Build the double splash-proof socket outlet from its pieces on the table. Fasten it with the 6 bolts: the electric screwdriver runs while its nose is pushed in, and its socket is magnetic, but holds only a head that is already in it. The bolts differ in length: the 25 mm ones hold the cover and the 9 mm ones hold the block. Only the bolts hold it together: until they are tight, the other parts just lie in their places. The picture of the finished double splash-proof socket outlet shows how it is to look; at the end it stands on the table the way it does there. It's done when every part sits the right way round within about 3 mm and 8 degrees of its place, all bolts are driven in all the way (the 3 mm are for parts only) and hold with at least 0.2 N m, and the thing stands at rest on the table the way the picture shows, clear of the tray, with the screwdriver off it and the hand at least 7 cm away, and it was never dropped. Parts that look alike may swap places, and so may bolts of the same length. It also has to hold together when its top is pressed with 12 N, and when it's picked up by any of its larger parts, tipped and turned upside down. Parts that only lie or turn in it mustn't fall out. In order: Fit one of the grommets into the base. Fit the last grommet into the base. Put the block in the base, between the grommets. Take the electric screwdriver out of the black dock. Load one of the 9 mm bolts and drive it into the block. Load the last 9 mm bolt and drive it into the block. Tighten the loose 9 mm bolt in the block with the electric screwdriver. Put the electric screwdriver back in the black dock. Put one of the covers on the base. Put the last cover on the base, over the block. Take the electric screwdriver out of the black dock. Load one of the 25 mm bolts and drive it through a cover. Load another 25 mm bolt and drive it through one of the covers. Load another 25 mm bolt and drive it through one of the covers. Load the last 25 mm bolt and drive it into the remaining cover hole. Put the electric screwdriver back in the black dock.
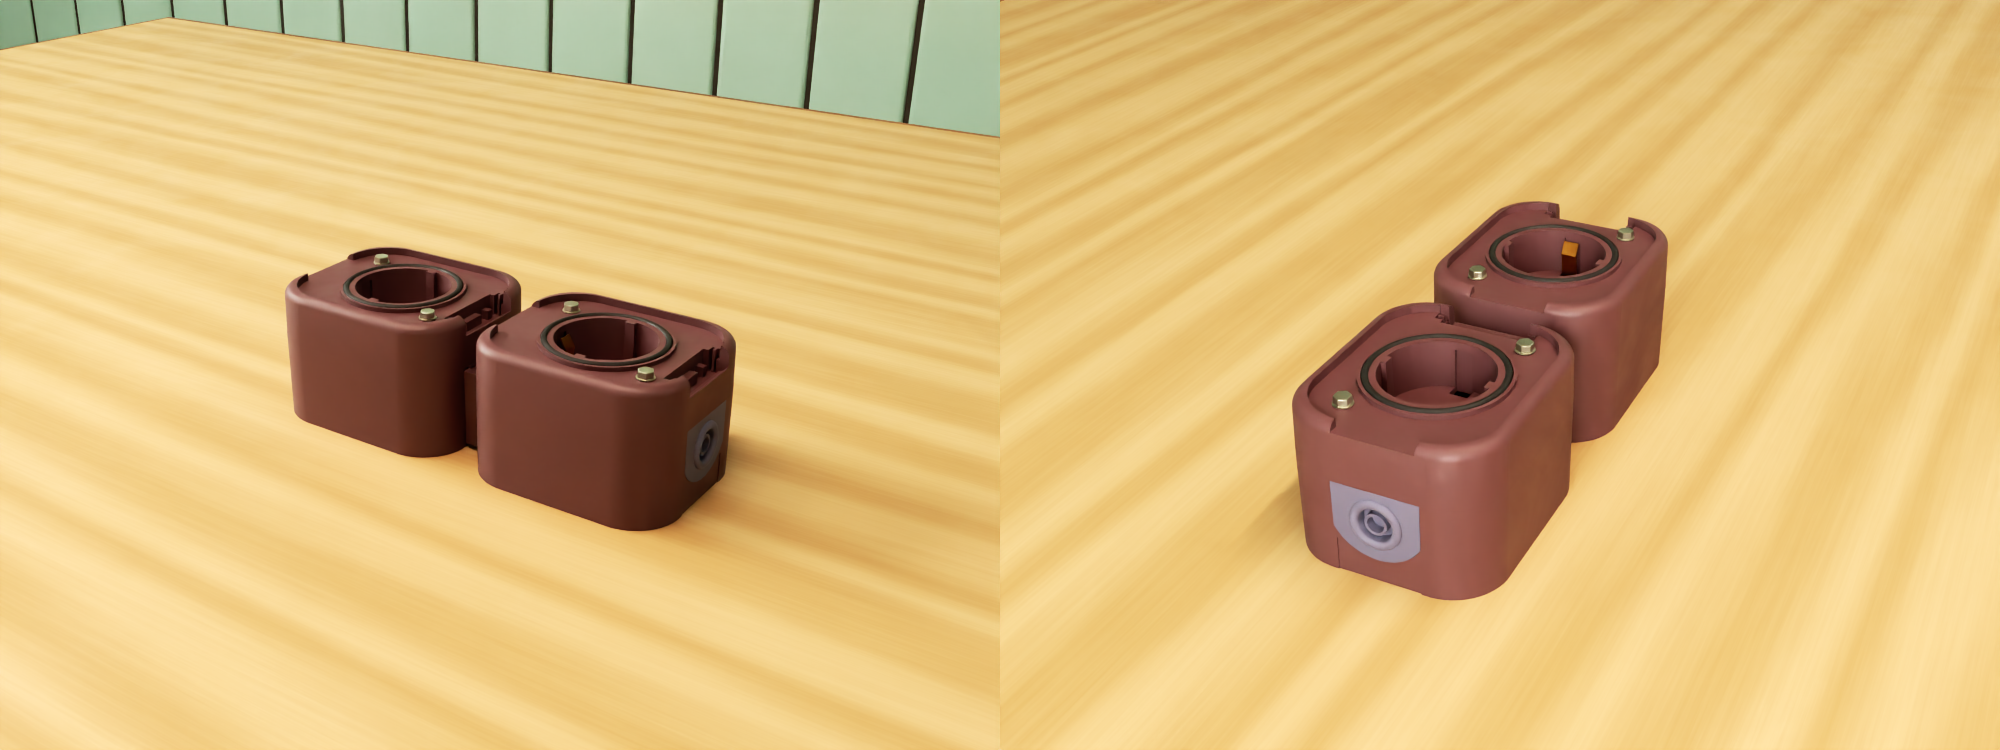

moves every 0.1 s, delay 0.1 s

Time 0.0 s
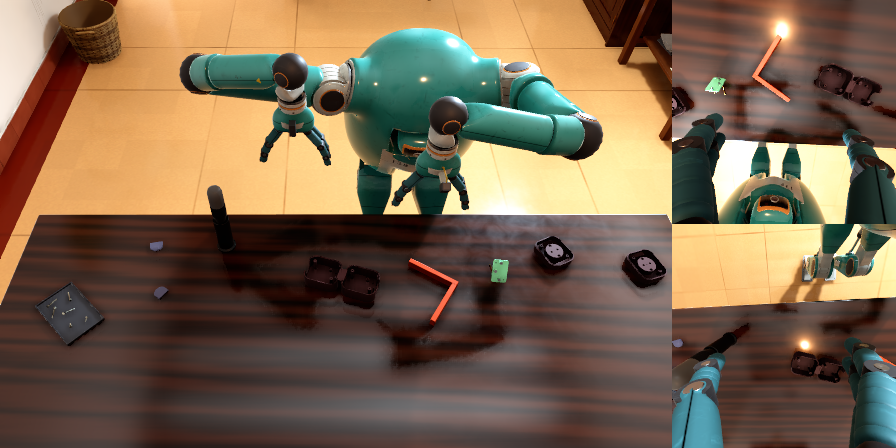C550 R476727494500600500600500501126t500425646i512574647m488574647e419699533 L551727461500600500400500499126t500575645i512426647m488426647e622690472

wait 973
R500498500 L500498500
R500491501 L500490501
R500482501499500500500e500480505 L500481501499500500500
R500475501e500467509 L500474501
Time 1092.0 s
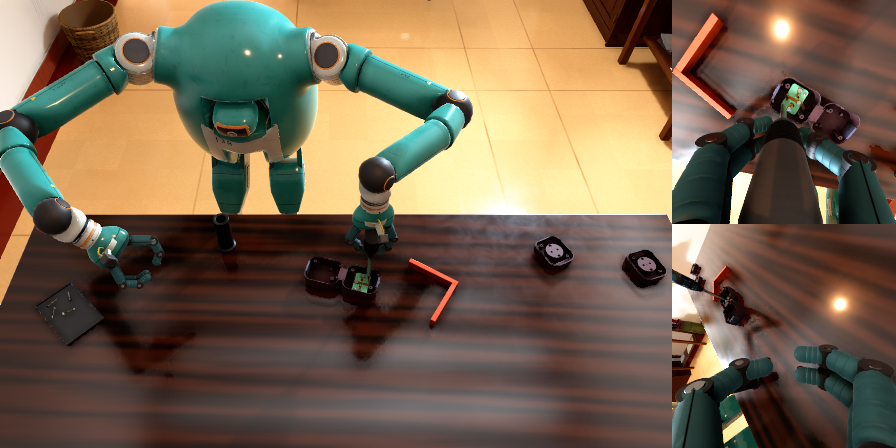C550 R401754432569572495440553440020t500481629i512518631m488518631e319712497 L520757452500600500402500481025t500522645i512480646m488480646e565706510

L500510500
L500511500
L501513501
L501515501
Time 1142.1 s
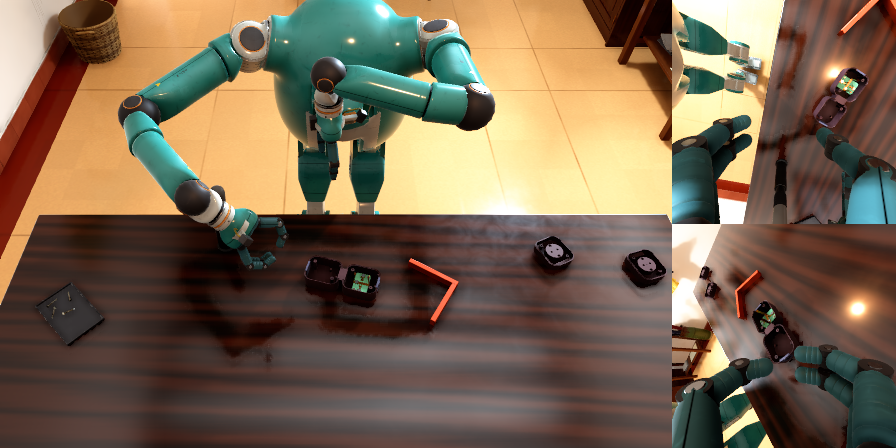C550 R469754445569572495440553440020t500481629i512518631m488518631e386711511 L498727492501600501518501402071t500545646i512456647m488456647e568683485

B493537500
B493537499
B493536499
B493534500
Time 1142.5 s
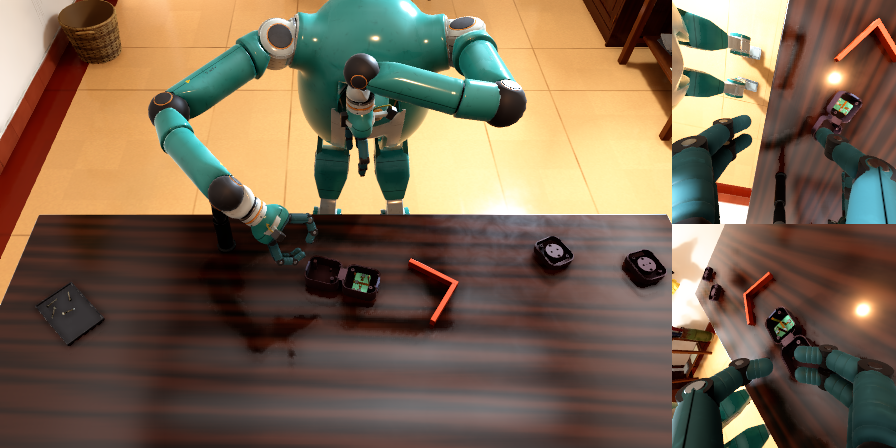C550 R486754448569572495440553440020t500481629i512518631m488518631e402711514 L514727495501600501518501402071t500545646i512456647m488456647e585683488

B494532500
B495530500
B495528500
B495527500
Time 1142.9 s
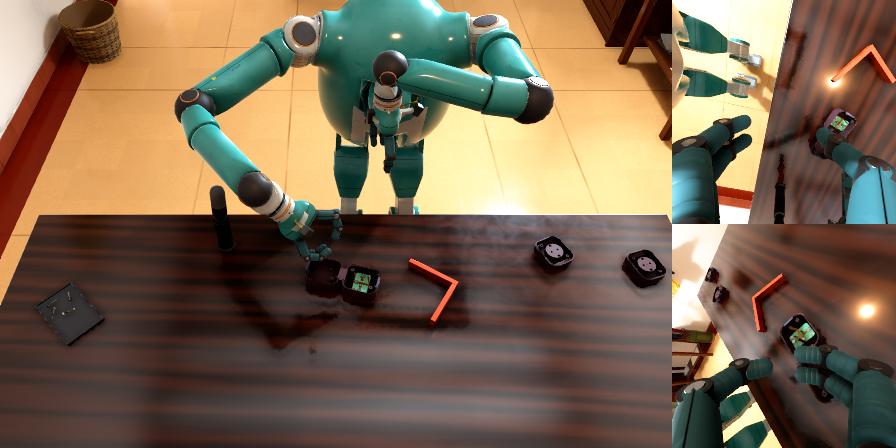C550 R500754451569572495440553440020t500481629i512518631m488518631e417711517 L528727498501600501518501402071t500545646i512456647m488456647e599683491

B495525499
B496522499
B496519500
B497517500
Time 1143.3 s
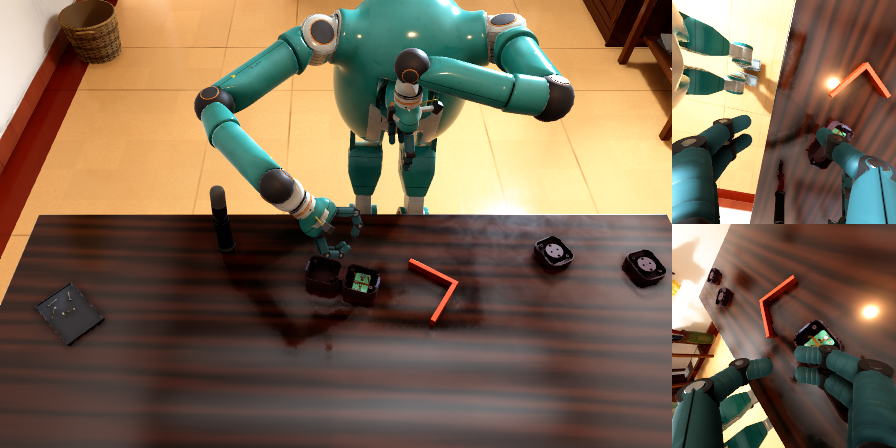C550 R510754453569572494440553440020t500481629i512518631m488518631e428711519 L539727500501600501518500402071t500545646i512456647m488456647e610683493

B497515500
B498512500
B498509500
B499506500
